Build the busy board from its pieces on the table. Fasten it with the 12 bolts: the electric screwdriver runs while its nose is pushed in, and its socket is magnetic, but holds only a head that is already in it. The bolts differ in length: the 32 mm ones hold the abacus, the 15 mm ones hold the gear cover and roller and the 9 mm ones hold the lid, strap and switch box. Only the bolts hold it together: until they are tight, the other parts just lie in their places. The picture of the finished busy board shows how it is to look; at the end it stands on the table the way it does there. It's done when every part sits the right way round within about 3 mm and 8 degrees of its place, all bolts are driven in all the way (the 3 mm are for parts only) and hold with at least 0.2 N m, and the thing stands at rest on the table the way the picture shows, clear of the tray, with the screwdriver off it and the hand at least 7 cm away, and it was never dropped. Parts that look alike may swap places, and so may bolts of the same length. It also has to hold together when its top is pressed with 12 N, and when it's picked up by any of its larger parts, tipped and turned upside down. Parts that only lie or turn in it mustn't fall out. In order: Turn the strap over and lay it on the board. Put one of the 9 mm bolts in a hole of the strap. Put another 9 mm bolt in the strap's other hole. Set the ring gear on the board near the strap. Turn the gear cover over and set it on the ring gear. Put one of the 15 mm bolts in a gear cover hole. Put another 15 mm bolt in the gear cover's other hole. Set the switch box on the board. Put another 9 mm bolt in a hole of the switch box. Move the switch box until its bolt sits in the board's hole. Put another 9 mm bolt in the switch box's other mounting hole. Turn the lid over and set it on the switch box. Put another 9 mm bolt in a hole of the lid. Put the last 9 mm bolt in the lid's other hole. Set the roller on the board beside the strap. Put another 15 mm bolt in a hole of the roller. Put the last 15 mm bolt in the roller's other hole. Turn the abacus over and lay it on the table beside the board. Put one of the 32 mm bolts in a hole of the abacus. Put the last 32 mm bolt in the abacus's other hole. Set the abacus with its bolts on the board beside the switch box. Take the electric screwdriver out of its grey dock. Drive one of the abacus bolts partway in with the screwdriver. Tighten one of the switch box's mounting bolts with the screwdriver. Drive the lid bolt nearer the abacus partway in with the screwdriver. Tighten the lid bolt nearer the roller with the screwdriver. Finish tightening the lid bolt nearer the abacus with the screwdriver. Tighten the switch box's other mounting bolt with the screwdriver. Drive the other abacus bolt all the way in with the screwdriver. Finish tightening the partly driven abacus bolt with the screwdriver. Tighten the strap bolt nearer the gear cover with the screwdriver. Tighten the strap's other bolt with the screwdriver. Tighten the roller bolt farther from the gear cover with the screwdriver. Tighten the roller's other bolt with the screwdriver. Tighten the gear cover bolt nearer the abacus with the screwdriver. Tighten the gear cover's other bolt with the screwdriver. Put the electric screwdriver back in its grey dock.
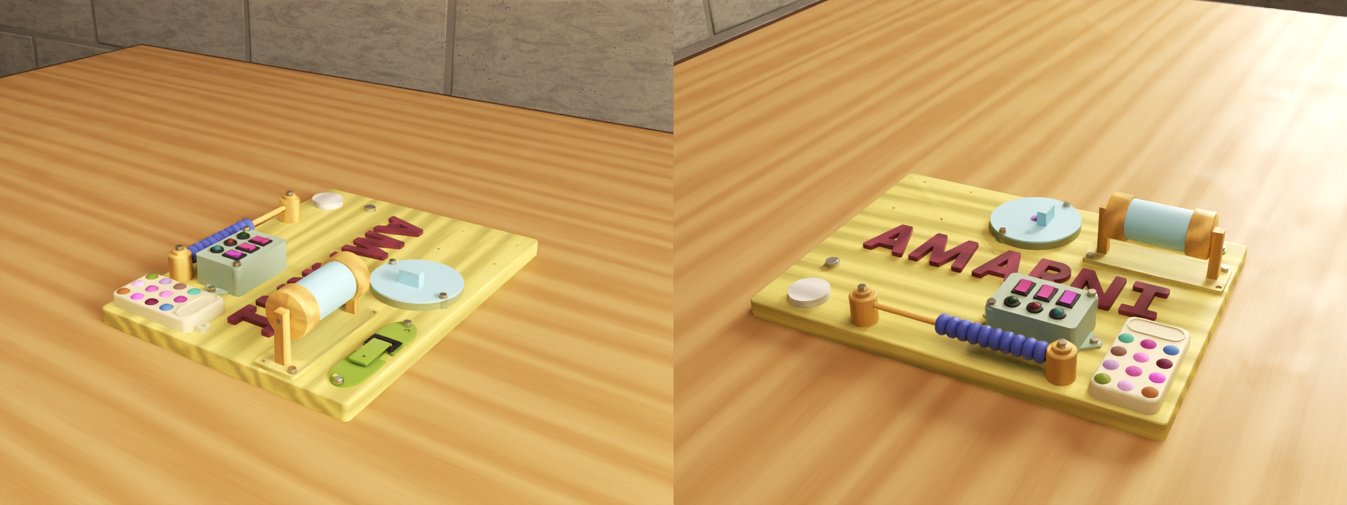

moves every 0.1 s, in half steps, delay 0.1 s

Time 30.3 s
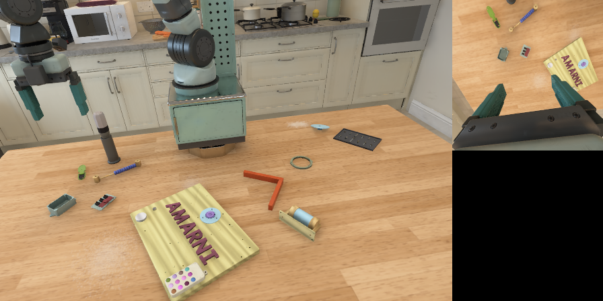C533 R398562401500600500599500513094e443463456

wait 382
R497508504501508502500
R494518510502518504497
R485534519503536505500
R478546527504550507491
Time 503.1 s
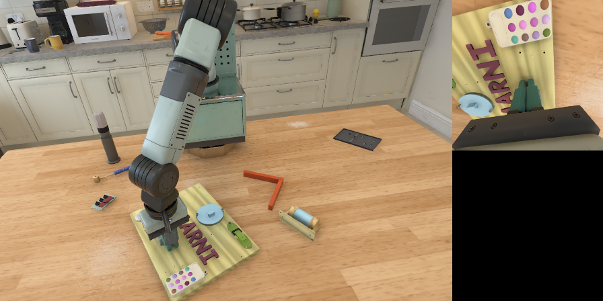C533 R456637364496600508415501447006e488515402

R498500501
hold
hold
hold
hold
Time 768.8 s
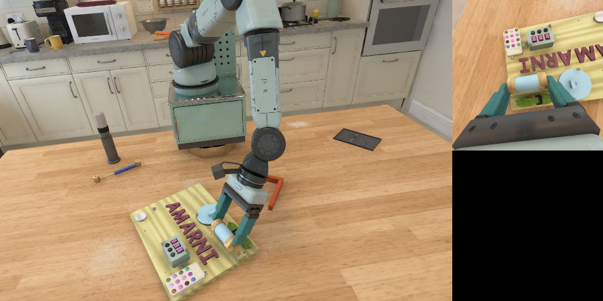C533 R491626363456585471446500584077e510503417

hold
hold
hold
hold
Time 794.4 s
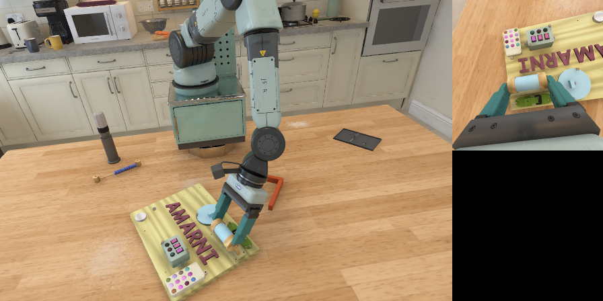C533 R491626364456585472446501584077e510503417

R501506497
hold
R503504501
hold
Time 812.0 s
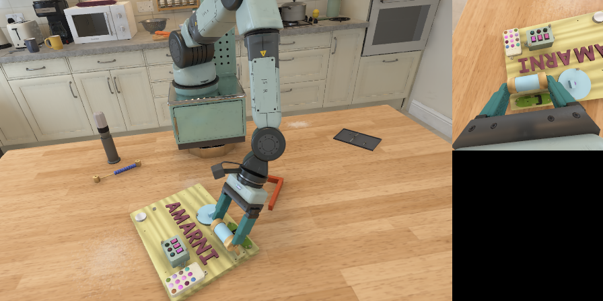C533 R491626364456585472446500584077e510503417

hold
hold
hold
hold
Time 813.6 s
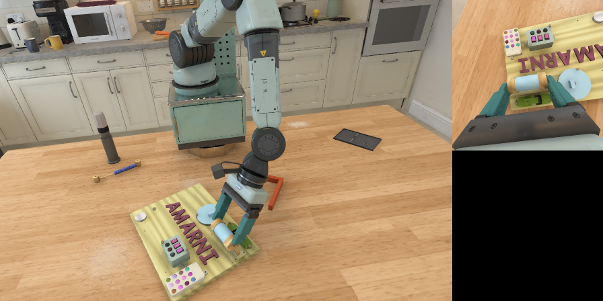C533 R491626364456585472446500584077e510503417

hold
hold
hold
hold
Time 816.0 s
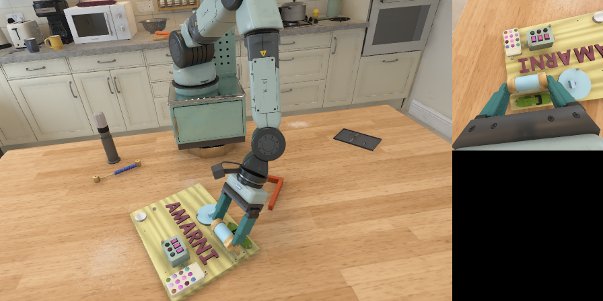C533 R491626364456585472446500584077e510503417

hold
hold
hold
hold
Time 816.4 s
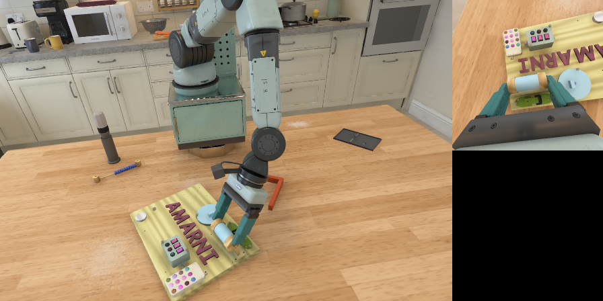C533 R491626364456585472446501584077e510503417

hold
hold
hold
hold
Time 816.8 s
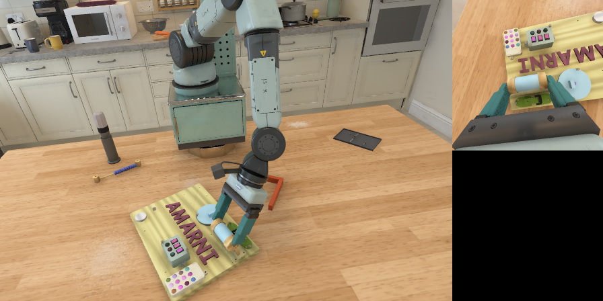C533 R491626364456585472446500584077e510503417

hold
hold
hold
hold
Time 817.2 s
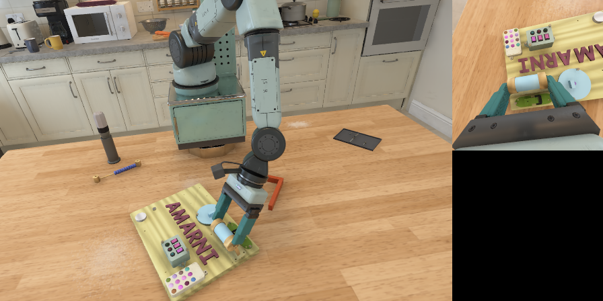C533 R491626364456585471446501584077e510503417

hold
hold
hold
hold
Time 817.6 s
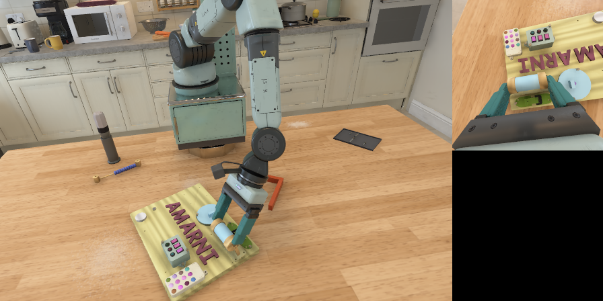C533 R491626364456585471446501584077e510503417

hold
hold
hold
hold
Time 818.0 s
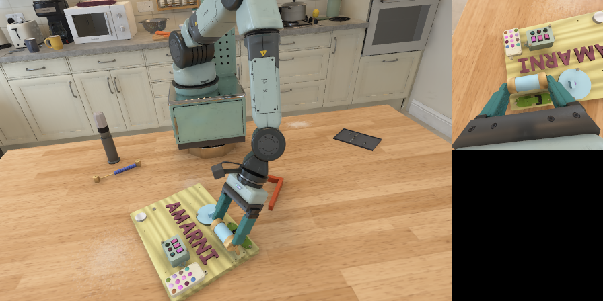C533 R491626364456585471446501584077e510503417

hold
hold
hold
hold
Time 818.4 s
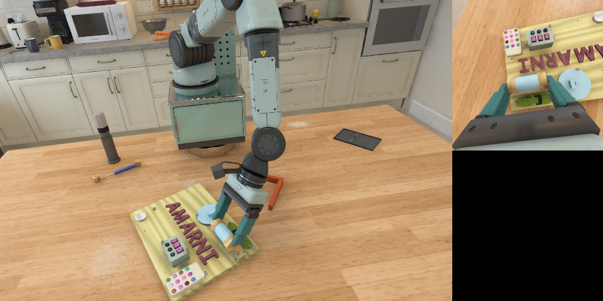C533 R491626364456585471446501584077e510503417

hold
hold
hold
hold
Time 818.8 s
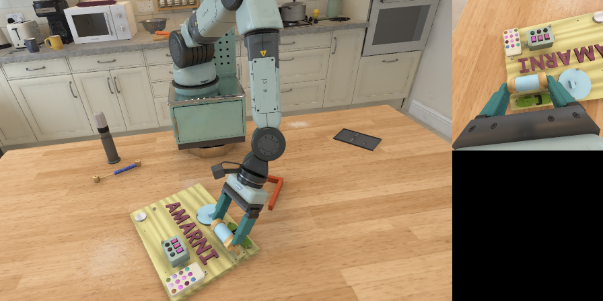C533 R491626364456585471446501584077e510503417

hold
hold
hold
hold
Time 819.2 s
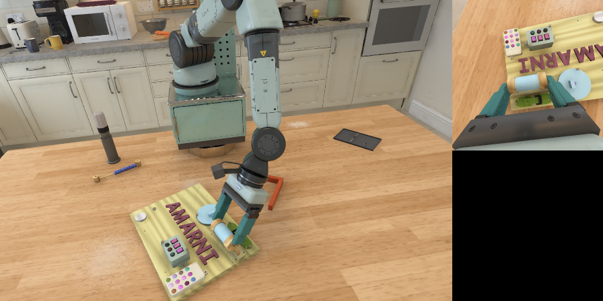C533 R491626364456585471446501584077e510503417

hold
hold
hold
hold
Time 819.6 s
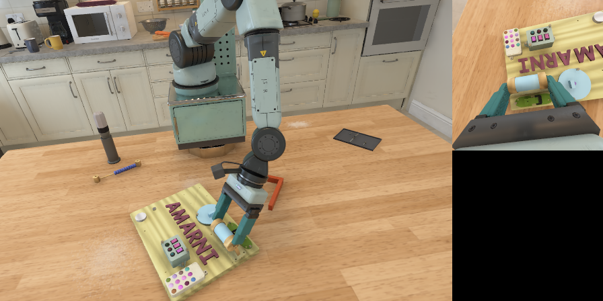C533 R491626364456585471446501584077e510503417

R500504500
R500494500500500500500
R500484500497500504500
R500480500492500511500
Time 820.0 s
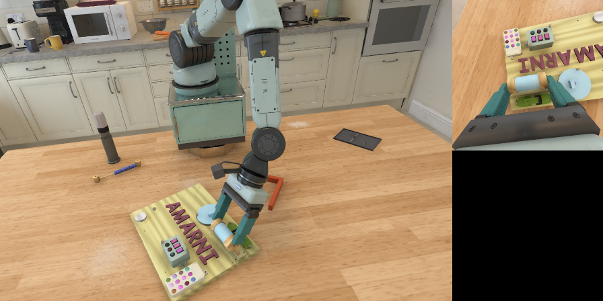C533 R491625364456585471446500584077e511503418

R501484502489500517500
R501488502487500523500
R502490499487500523500
R504492498490500519500
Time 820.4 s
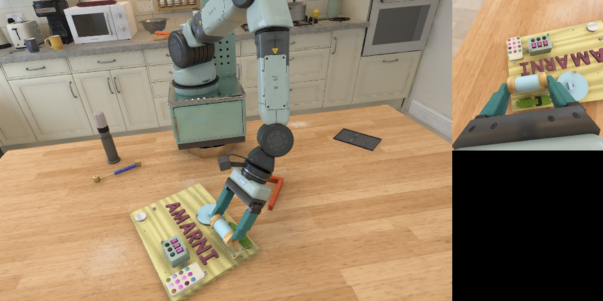C533 R491622364446577465446500584077e520506422

R502494499493500513500
hold
R500498500498500501500
hold
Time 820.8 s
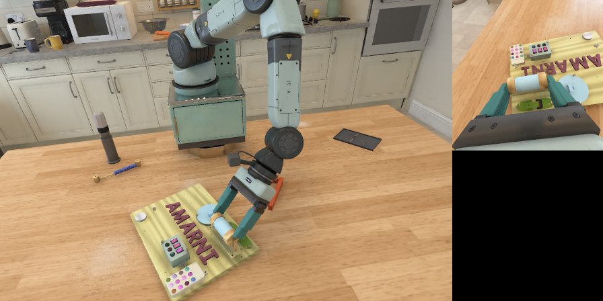C533 R491621364440571462446500584077e524508424

hold
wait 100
R500502500
R500510500
R500518500
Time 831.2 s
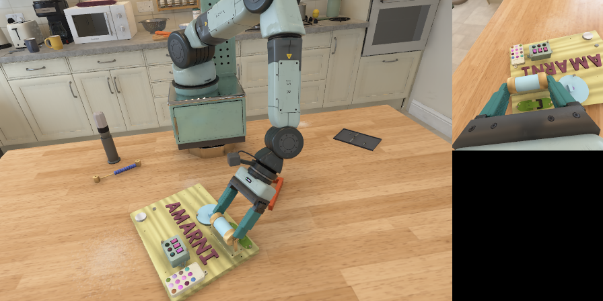C533 R491622364440571462446500584077e524508424

R500520500
R501516502
R501514502
R500512500
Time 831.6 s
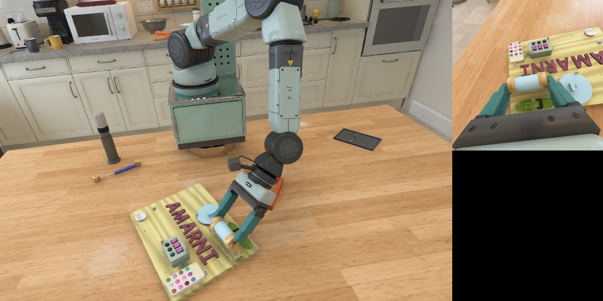C533 R491625364441571462446500584077e525511423

R499508498
R501504497
hold
hold
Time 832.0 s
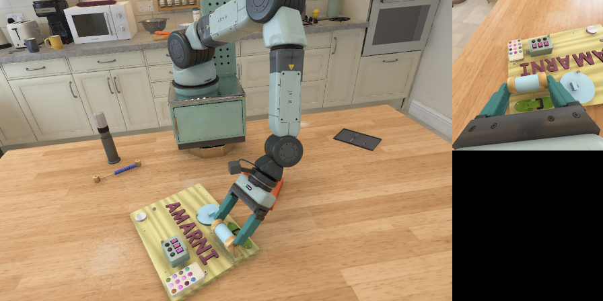C533 R491627364440571462446500584077e525513423

R501502502
R500504504
R499502503
R498502501
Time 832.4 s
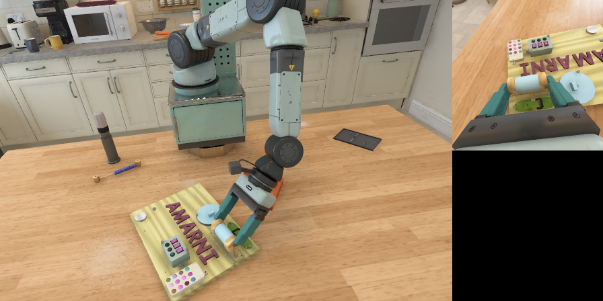C533 R491627364440570462446500584077e526513423

hold
hold
R499500498
R501500497
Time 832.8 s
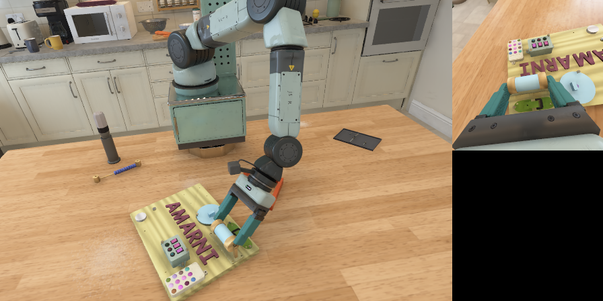C533 R491627364441571461446501584077e526513423

hold
R503500501
hold
R501500502
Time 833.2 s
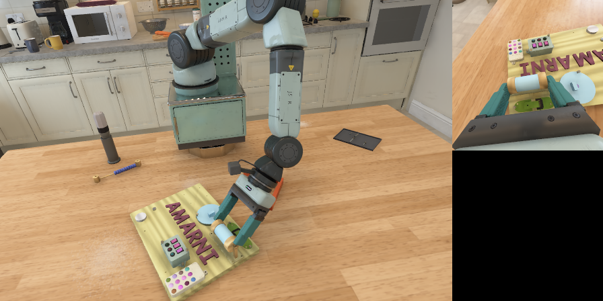C533 R491627364440571462446500584077e526513423

hold
hold
hold
hold
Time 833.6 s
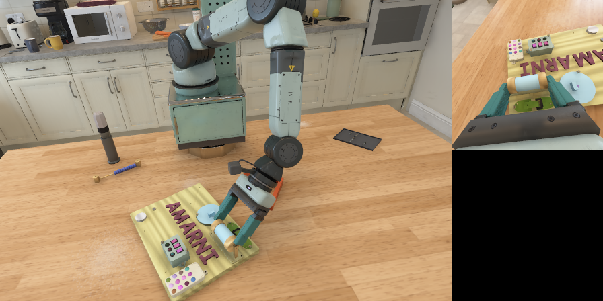C533 R491627364440570461446500584077e526513423

hold
hold
hold
hold
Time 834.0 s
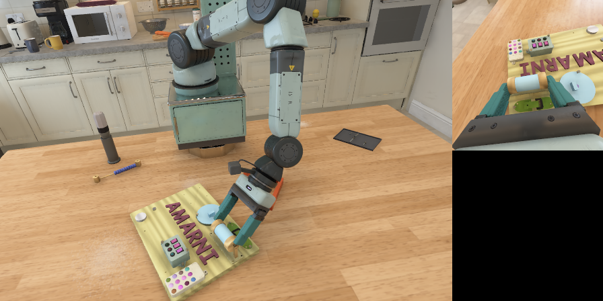C533 R491627364440570461446500584077e526513423

hold
hold
hold
hold
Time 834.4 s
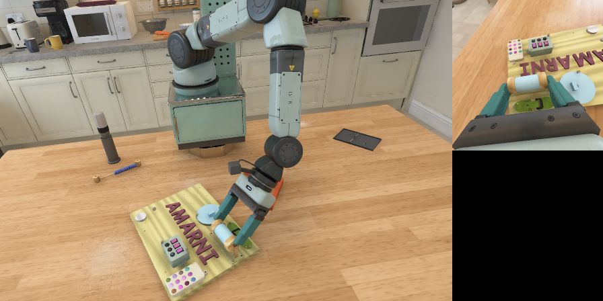C533 R491627364440570461446500584077e526513423

hold
hold
hold
hold
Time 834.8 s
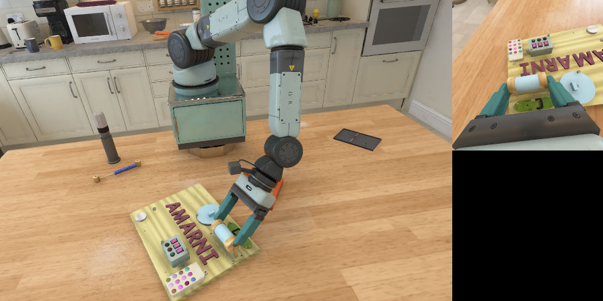C533 R491627364440570461446500584077e526513423

hold
hold
hold
hold
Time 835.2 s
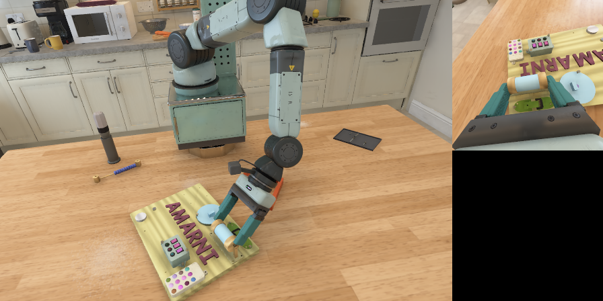C533 R491627364440570461446500584077e526513423

hold
hold
hold
hold
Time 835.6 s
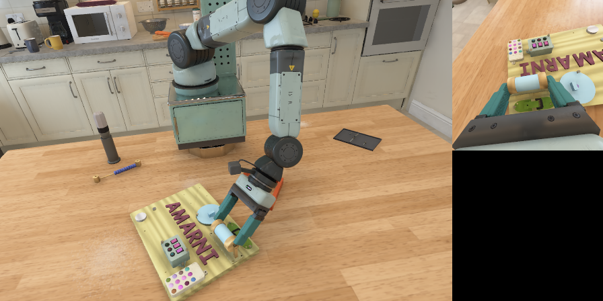C533 R491627364440570461446500584077e526513423

hold
hold
hold
hold
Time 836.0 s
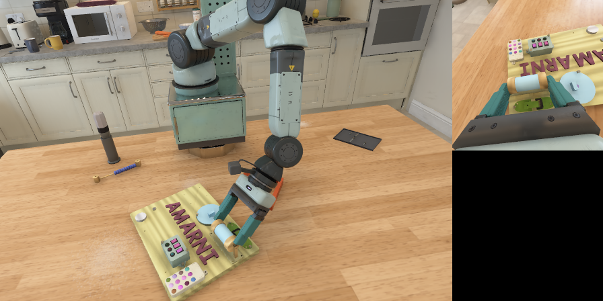C533 R491627364440570461446500584077e526513423

hold
hold
hold
hold
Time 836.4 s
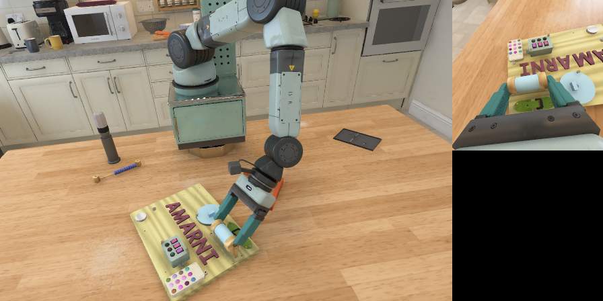C533 R491627364440570461446500584077e526513423

hold
hold
hold
R500500500502500499514
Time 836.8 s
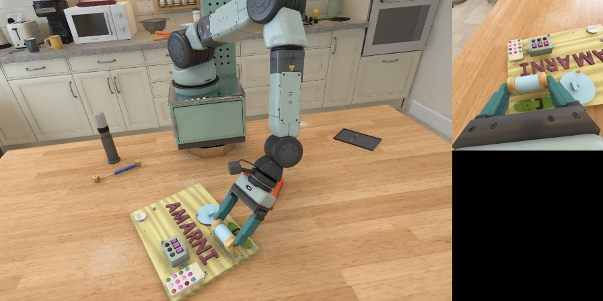C533 R491627364440570461446500584077e526513423

R500500500502500499507
hold
hold
R500500500
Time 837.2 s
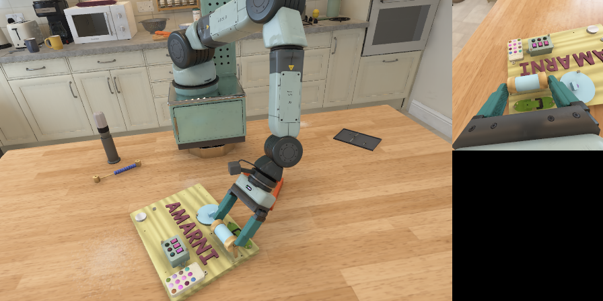C533 R491627364441571462446500584084e525513423

hold
hold
hold
hold
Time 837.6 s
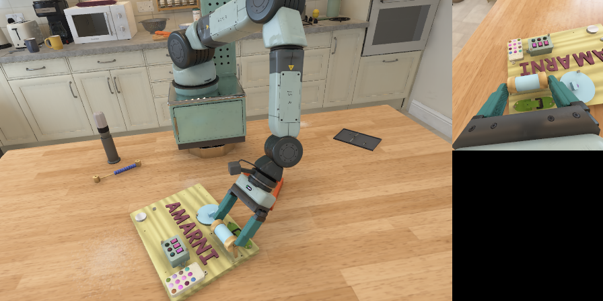C533 R491627364441571462446500584084e525513423

hold
hold
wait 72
R500490500
R500476500
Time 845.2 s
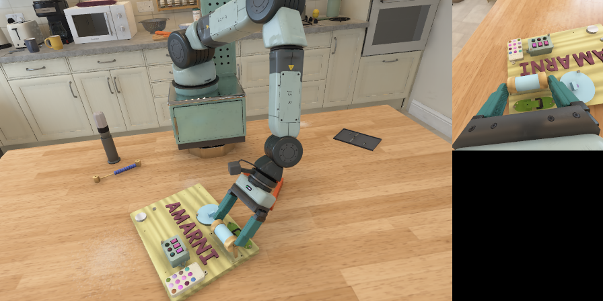C533 R491627364441571462446500584084e525512423

R512460501494504492500
R531450504484508483500
R561458509476516467500
R590482512467524450500
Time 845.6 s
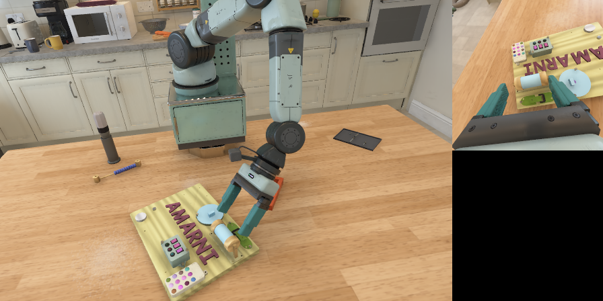C533 R498618365447574458452514586084e525503428

R611500519465530437500
R622508526467532433495
R621512534476536432500
R620516543482536431485
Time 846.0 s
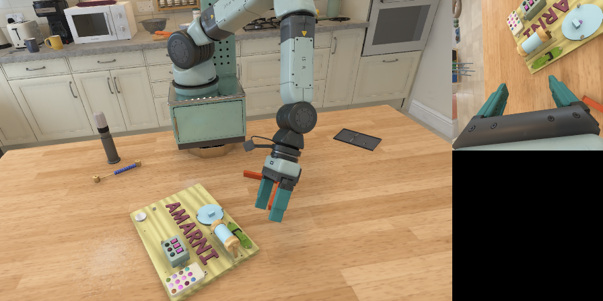C533 R521619370473582450487549586079e535502443

R613514547489538431500
R611514553497538429490
R600510554503538433500
R600510563510538432490
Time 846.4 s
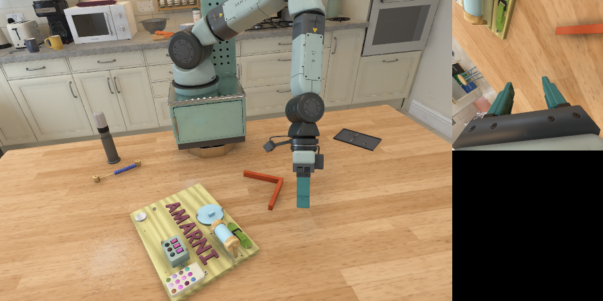C533 R544622380501587450535547581059e544504456

R597508569516538435500
R592508572522538439490
R587508581530538441500e484480490
R582508588536538443490
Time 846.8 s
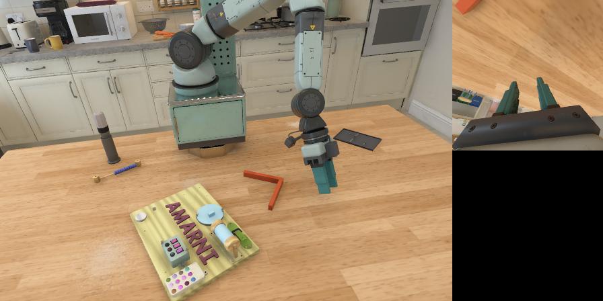C533 R564623396528587459571511570038e543501458

R579508590542538446500
R574506590547536451496
R571504594553534454500
R569506597557534459500
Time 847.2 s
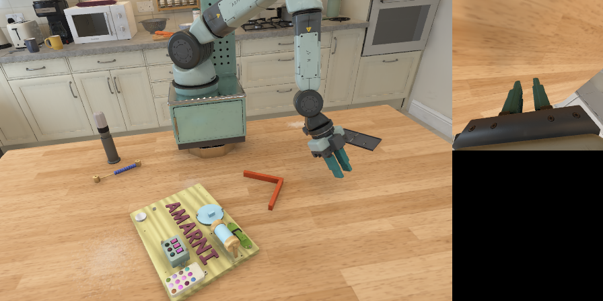C533 R579625415550583476582464544024e537498450

R565506599560532464500e473516435
R561508604565530468500
R555510609570530475500
R550508609573528480500e474548424
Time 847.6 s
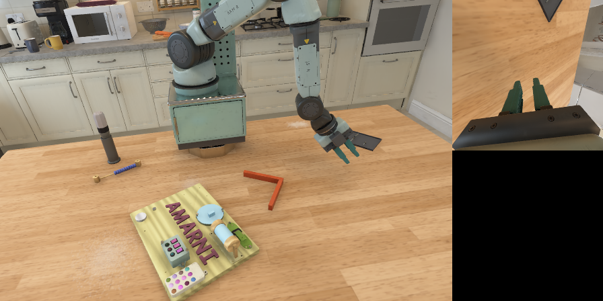C533 R592626436565576498576435501024e532503437

R546506614574526486500
R541504616575522492500
R539506617578520498500
R540506615578518502500
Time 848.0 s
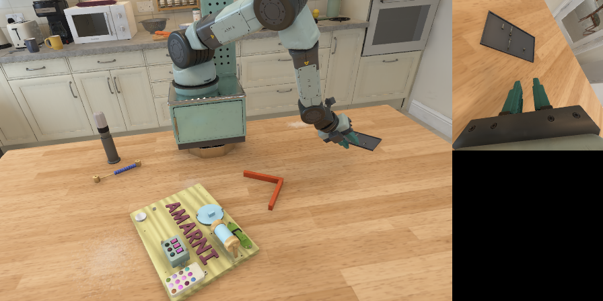C533 R601628459572566524568443454024e528517423

R540508615579516508500
R540506608574514513500e474636450
R538508598569510516500
R530510584558506515500
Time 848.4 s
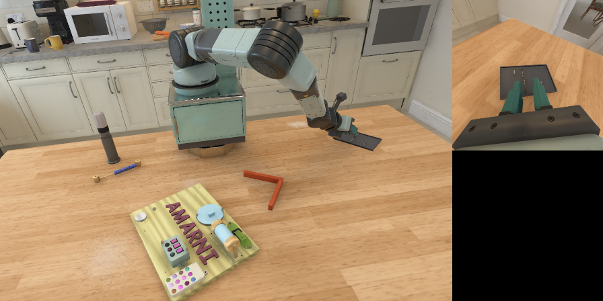C533 R609629482570553548564481426024e523544413

R518516556540504513500
R509520534522502507500
R502516512
R500510504502500499500
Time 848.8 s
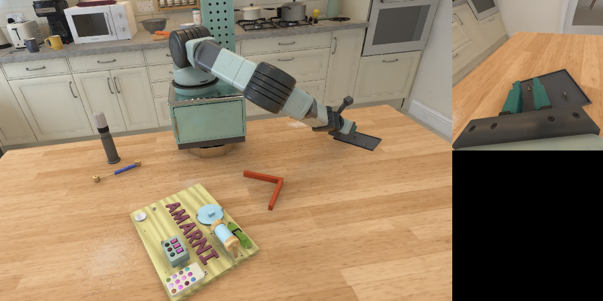C533 R612633490569547556563499422024e521559412

hold
hold
hold
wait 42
R500500500500498500495
